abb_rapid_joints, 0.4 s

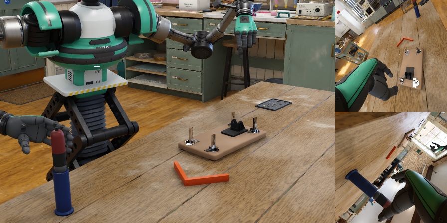R joints 74 92 -95 95 17 35 -37, 540 -424 147, 99 1 -14, -4 98 -20, 96, tips 15 -12 123, 21 105 124, 4 106 125, -12 107 122, -28 105 102. L joints 40 57 6 103 85 -100 -24, 472 363 286, 1 0 -100, -72 70 0, 15, tips 15 -26 124, 15 -69 125, 7 -43 74, -10 -41 66, -22 -39 59. Torso joints 227. Base. Camera 1575 -857 594, -74 59 -31, 63 78 -1
T_ROB_R: MoveAbsJ [73.8,92.2,-94.9,95.5,17.2,35.3,-36.6], vmax, fine, tool0;
T_ROB_R: g_MoveTo 96.0;
T_ROB_R: Set_thumb [14.8,-11.9,123.1];
T_ROB_R: Set_index [21.1,105.0,124.5];
T_ROB_R: Set_middle [3.7,105.8,125.3];
T_ROB_R: Set_ring [-12.4,106.8,121.5];
T_ROB_R: Set_little [-28.2,104.6,102.1];
T_ROB_L: MoveAbsJ [40.0,57.2,5.8,103.1,84.5,-100.1,-24.3], vmax, fine, tool0;
T_ROB_L: g_MoveTo 15.0;
T_ROB_L: Set_thumb [15.1,-25.7,124.1];
T_ROB_L: Set_index [14.8,-68.6,125.1];
T_ROB_L: Set_middle [6.7,-42.8,73.5];
T_ROB_L: Set_ring [-9.6,-40.5,66.0];
T_ROB_L: Set_little [-21.6,-39.1,59.5];
Set_torso [226.9];
Set_base [0.0,0.0,0.0];

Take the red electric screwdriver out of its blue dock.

T_ROB_R: MoveAbsJ [73.4,91.3,-94.7,92.2,16.7,37.4,-35.9], vmax, fine, tool0;
T_ROB_R: Set_thumb [15.6,-11.9,123.3];
T_ROB_R: Set_index [20.6,105.8,124.4];
T_ROB_R: Set_middle [3.6,105.9,125.3];
T_ROB_R: Set_ring [-12.9,107.1,121.8];
T_ROB_R: Set_little [-28.5,104.6,101.9];
T_ROB_L: g_MoveTo 15.2;
T_ROB_L: Set_thumb [15.1,-26.0,124.8];
T_ROB_L: Set_index [14.8,-68.5,125.1];
T_ROB_L: Set_middle [6.6,-43.5,73.0];
T_ROB_L: Set_ring [-9.6,-40.5,66.1];
T_ROB_L: Set_little [-21.6,-39.1,59.6];
Set_base [-0.1,0.2,0.0];
